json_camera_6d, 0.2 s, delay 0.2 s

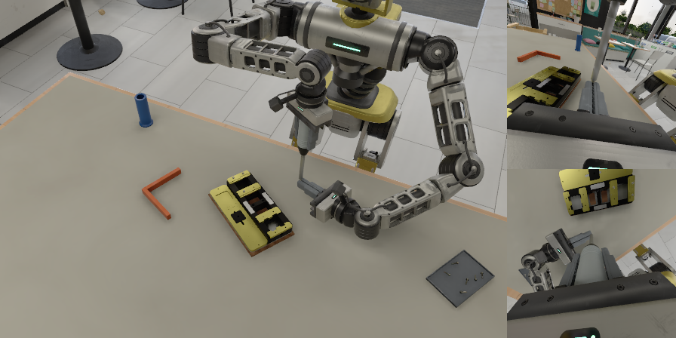R 127 -73 1119, 0 68 73, -55 -61 57, 38. L 134 41 1230, -68 -44 58, 73 -50 47, 2. Base. Camera 1799, 0 -68 -74
{"right": {"position": [0.127, -0.073, 1.119], "rotation": [-0.835, 0.402, -0.377, -0.551, -0.613, 0.567], "gripper": 0.038}, "left": {"position": [0.134, 0.041, 1.230], "rotation": [-0.084, -0.741, -0.667, 0.726, -0.504, 0.468], "gripper": 0.002}, "base": [0.000, 0.000, 0.000]}

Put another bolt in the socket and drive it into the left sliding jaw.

{"right": {"position": [0.127, -0.069, 1.123], "rotation": [-0.834, 0.402, -0.377, -0.551, -0.612, 0.567], "gripper": 0.028}, "left": {"position": [0.134, 0.040, 1.230], "rotation": [-0.084, -0.741, -0.667, 0.726, -0.504, 0.468], "gripper": 0.000}, "base": [0.000, 0.000, 0.000]}
